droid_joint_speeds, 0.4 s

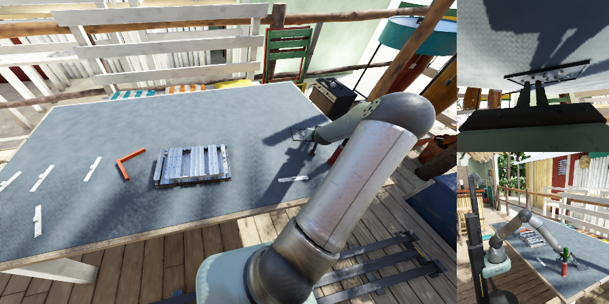R joints 57 41 20 104 1 -12 -18, 570 -433 27, 65 -40 -64, 52 85 0, 10. Torso joints 380. Base. Camera 10 134 630, 66 -14 -74, -20 -98 0

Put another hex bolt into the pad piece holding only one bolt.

[0.00, 0.01, 0.00, -0.01, 0.00, -0.01, 0.00, 0.91, 0.000, 0.000, 0.000, 0.000]
